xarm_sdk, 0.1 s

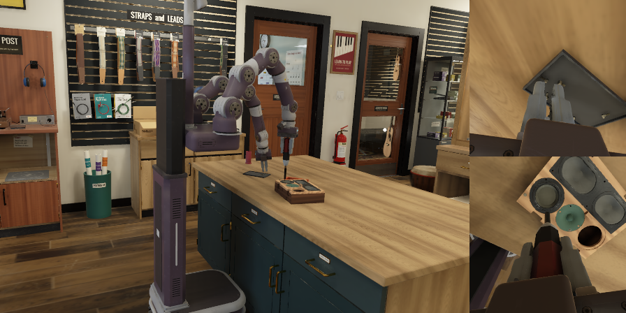R 424 -126 226, 0 0 -100, 66 -75 0, 31. L 512 231 48, 26 19 -95, -87 47 -15, 9. Base. Camera -626 -1690 554, 43 88 -19, 90 -43 3
right.set_servo_cartesian([423.6, -125.7, 226.3, -179.8, 0.0, 41.4])
right.set_gripper_position(284)
left.set_servo_cartesian([511.8, 230.8, 48.2, -171.2, 16.8, -115.7])
left.set_gripper_position(86)
base.move(0.0, 0.0, 0.0)

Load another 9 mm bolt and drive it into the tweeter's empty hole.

right.set_servo_cartesian([424.7, -125.6, 222.4, -179.8, 0.0, 41.4])
right.set_gripper_position(0)
left.set_servo_cartesian([516.8, 244.8, 43.1, -175.5, 20.0, -133.0])
left.set_gripper_position(176)
base.move(-0.1, 0.1, 0.0)
